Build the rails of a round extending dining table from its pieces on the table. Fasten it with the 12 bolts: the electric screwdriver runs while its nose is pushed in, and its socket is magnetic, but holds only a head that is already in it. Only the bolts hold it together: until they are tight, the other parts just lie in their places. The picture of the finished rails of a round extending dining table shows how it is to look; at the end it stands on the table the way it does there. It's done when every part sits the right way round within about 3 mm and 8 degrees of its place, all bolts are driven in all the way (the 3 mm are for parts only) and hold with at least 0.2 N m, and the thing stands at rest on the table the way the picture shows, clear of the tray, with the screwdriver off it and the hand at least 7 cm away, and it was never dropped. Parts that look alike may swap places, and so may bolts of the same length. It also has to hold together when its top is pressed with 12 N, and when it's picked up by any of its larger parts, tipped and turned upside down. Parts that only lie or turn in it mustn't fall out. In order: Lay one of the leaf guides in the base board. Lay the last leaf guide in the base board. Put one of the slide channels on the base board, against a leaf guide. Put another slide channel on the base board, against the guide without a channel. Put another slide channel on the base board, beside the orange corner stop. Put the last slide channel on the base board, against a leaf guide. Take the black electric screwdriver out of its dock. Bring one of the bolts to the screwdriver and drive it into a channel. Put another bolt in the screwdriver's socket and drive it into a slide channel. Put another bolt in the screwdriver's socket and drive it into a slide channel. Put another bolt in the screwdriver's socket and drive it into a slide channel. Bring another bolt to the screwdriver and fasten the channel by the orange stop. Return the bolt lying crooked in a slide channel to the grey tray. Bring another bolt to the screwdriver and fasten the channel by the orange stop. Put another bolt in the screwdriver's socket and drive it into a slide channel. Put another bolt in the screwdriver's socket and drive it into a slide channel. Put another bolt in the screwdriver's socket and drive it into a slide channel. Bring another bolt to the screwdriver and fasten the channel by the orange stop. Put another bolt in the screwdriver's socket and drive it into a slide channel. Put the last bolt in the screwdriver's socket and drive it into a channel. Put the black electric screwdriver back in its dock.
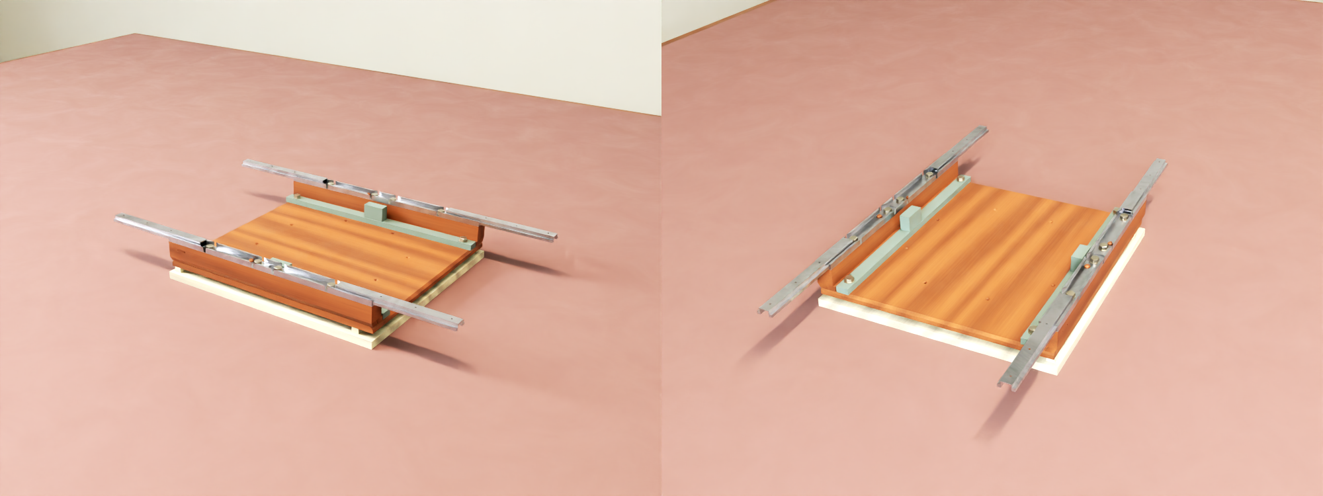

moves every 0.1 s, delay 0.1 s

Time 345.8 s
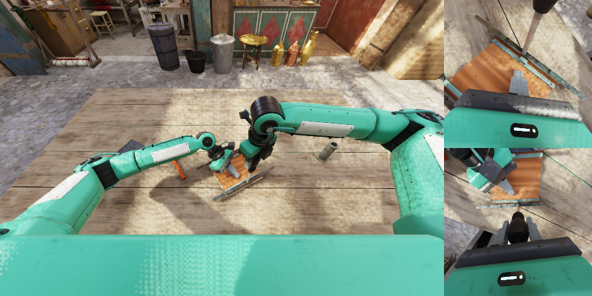C552 R520619324500600500581500558037e612573317 L511657332561570464449500414000e393614312 E500552

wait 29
R500500500
R500497500
R501494500
R501492499
R501484499
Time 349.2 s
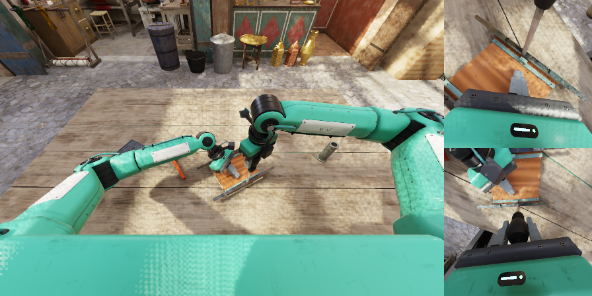C552 R520617324500600500581500558037e612572317 L511657331561570464449500414000e393614312 E500552

R500477499
R500470500 L499499498
R501464500 L498490498500500500500
R500467499 L492478502
R499475498e499480502 L482471507
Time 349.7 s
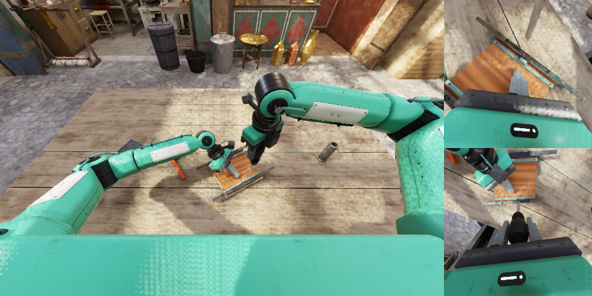C552 R521602324500600500581500558037e611564318 L509653331561570464449500414000e391612311 E500552

R499486498 L470473513499499502500
R499494499 L459478518498497504500
L451487518497493507500
L445494517495489511500
L444499514494487513500
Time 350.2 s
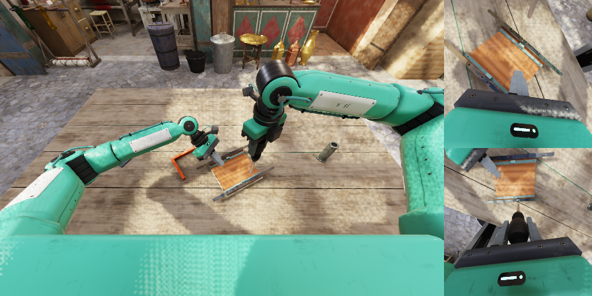C552 R520599324500600500581500558037e611560318 L488644340557575467458492410000e377603309 E500552

L446501513494486514500e473479491
L446502514495485514500
L444503515495484515500
L444503514496484514500
L445502514496484513500
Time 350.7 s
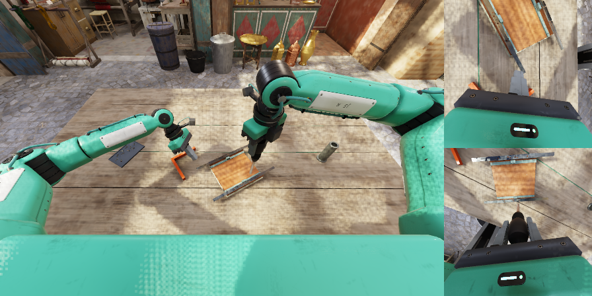C552 R521599324500600500582500558037e611560318 L459645349546585474489476404000e363593302 E500552

L444502513497484513500
L443503513497483514500e482483487
R500498499499500500500 L444503511498483513500
L444503511499483512514
R501499498500500500500 L443502512499482512506
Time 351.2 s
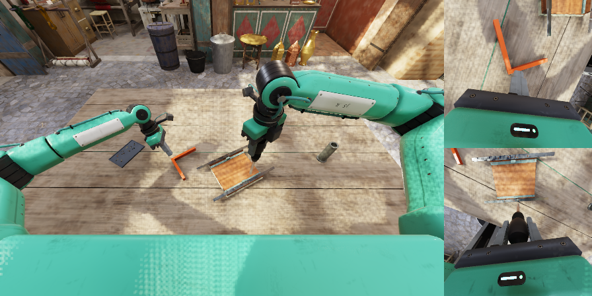C552 R520599324500600499582500558037e611560318 L432647355533592481521473406000e355587296 E500552

R501499498 L445502514499482512497
L445502515500481512500
L445503514501481512504e491490492
Re500498500 L445502513501482511500
L445501513502481510503
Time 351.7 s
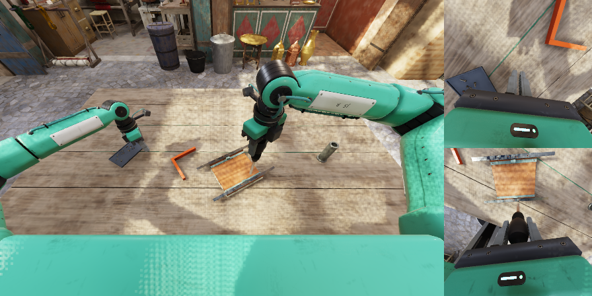C552 R521598324500600500582500558037e612560318 L402648363519598489556480420006e348580289 E500552

L445501514503481510500
L444502515503481510500
L448504515503482509500
L453507514504483509500
L468513508503488506500
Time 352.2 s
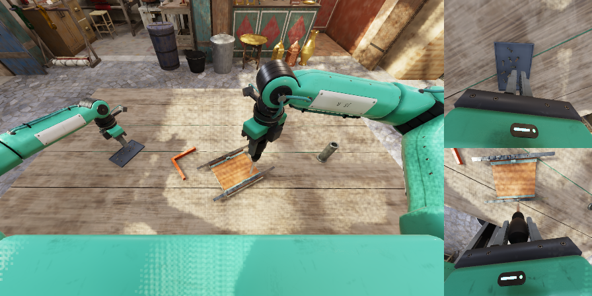C552 R521599324500600500582500558037e612560318 L374650371505600497582495443008e345578285 E500552

L484517503502494503500
L496513500
L500504499
hold
hold
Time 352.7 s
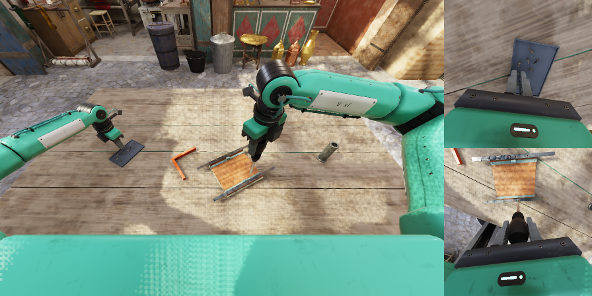C552 R521599324500600500582500558037e612560318 L367656373501600500587499450008e345580285 E500552

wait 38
L502502501500501501500
L503507504500503501500e506502510
L504511505
L503510503500502500500
L501507500
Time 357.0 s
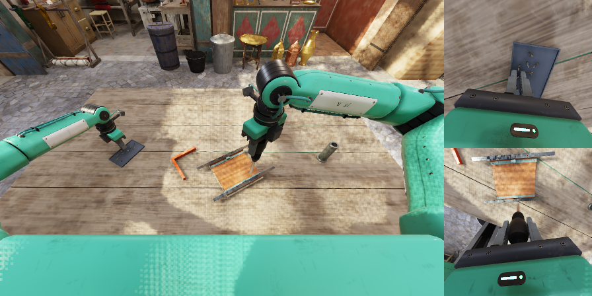C552 R521599324500600500582500558037e612560318 L368660375500600500585500448008e347581287 E500552

L501503499
hold
hold
L501499499500500500492
hold
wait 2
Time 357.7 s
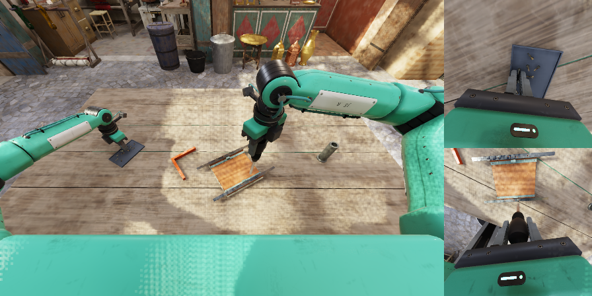C552 R521599324500600500582500558037e612560318 L368662375500600500585500447008e347582287 E500552

hold
hold
hold
hold
hold
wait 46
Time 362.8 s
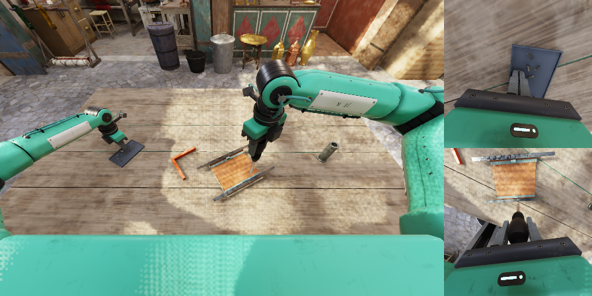C552 R521599324500600500582500558037e612560318 L368662375500600500585500447002e347582287 E500552

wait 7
L501498499
R500498499500507500500 L501490499
R498498498500516500500 L501480499
R497497497500526500500 L507468498499502499500
R497497496501534500500 L515460495498505497500
R497497496501538500500 L530466489496510492500
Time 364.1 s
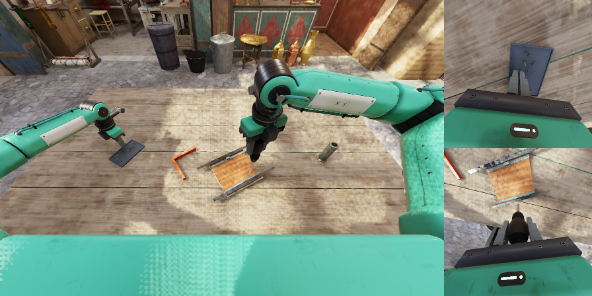C552 R519598323501600500596500526037e611559319 L371650374502600499583498444002e346578286 E500552

R496497496500539500500 L545479484494514488500e502497505
R496497497500539500500 L554491481494517485500
R496498498501538500500 L556496479494518484500
R497498497501532501500 L558497478495518483500
R498498497500524501500 L559496479496518482500
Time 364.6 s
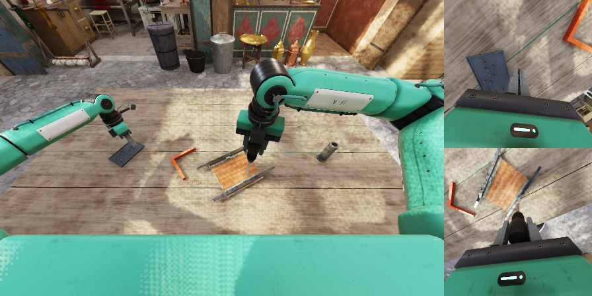C552 R517597322500600500592500460037e609557321 L397644365524596485559473424002e347579288 E500552

R500498498500513500500e500496500 L559495481498517481500e509510509
R501498499500505500500 L559497481498517481500
L558498481499516481500
L556500481500515481500
L556498481501514480500
